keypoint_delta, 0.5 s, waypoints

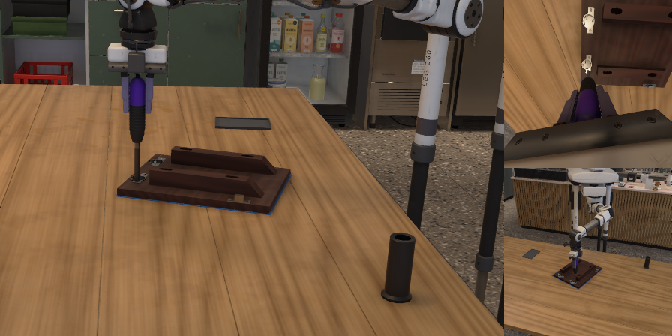R -208 415 1621, 0 100 0, 100 0 7, 32. Base. Camera 591, 1 31 95, 100 -5 0

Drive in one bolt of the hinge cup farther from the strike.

R502484509531501506467501491 B499500500
